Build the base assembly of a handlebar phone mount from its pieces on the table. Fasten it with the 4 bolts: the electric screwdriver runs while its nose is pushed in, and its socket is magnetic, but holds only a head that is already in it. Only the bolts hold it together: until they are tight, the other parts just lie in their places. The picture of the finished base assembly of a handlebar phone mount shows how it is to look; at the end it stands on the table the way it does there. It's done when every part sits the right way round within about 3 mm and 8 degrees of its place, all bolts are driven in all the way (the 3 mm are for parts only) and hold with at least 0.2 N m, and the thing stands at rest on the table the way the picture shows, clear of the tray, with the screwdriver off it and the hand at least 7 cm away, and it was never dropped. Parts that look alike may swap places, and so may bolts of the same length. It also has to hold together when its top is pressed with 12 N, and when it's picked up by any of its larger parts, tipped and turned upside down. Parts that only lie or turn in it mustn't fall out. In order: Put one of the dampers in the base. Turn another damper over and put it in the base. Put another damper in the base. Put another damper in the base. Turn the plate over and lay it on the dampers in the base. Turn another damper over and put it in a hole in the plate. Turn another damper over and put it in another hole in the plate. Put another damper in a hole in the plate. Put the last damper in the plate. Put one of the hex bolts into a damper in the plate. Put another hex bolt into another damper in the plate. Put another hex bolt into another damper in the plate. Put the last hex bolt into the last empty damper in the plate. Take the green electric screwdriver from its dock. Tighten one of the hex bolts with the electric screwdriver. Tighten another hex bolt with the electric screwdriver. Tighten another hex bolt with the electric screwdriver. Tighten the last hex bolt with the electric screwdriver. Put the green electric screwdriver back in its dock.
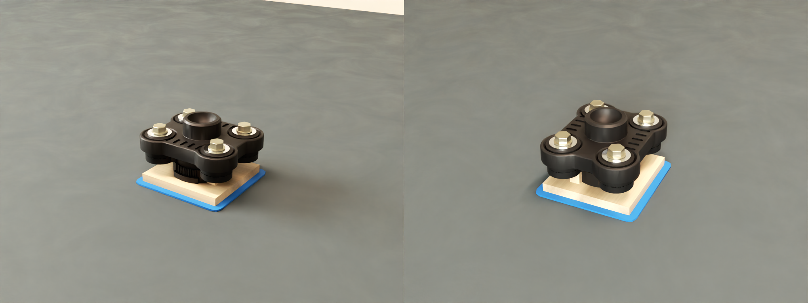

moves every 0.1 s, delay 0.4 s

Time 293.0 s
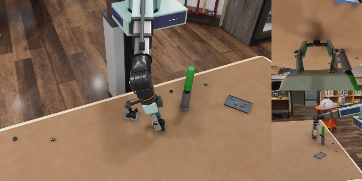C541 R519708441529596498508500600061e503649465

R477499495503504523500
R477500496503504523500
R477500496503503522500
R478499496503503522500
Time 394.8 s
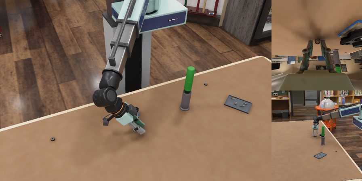C541 R501714437564577503496499600025e472663456

R497502500501500480500
R497502500501500483500
R498501500501499489500
R499501499
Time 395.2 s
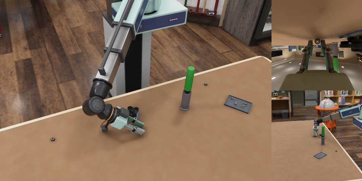C541 R500715437582557503497499600025e462674455

R500500499500500498500
hold
hold
hold
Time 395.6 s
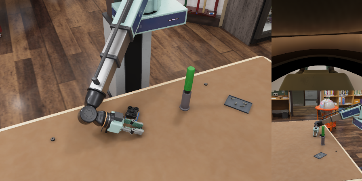C541 R499716437592539504497499600025e456684454

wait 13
R500500500500500500486
hold
hold
hold
hold
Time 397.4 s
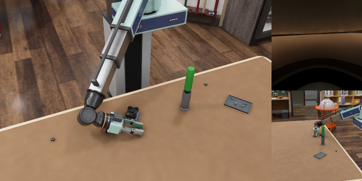C541 R499716436593536504496499600025e456685454

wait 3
R500500501500500502500
R501499500500500507500
R502498500500500513500
R503497500499500518500
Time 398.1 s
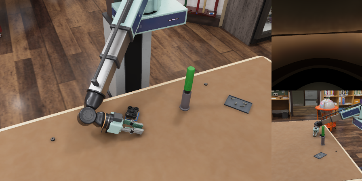C541 R499716436593536504496499600017e456685454

R503497500499500521500
R503497500499500523500
R503498500499500523500
R503498501499500523500
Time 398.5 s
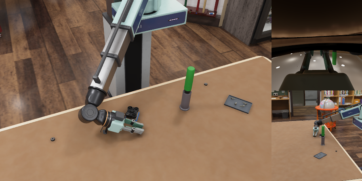C541 R499716436589545504496499600017e457681454

R503499501498500523500
R503499500498500523500
R503500500498500523500
R503500499499500522500
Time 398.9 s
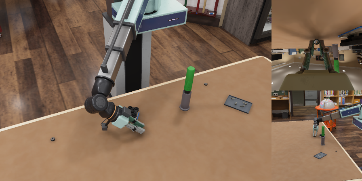C541 R500714436576565504496499600017e466669455

R503500500499500522500
R503500500499500523500
R503501501499500523500
R503502501499500523500
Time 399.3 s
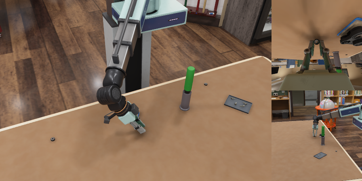C541 R502714437552586502496500600017e477660457

R503502500498500522500
R503503500498500520500
R502504500499500517500
R501504500
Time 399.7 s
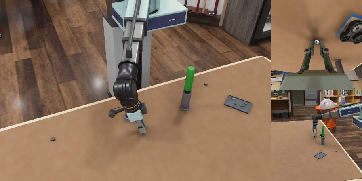C541 R503714437526596501496500600017e490654458

R501503500500500505514
R500501500500500501508
R500501500
hold
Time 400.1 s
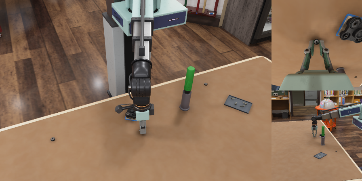C541 R504715437503600500496500600017e502653459

hold
hold
hold
R499501500
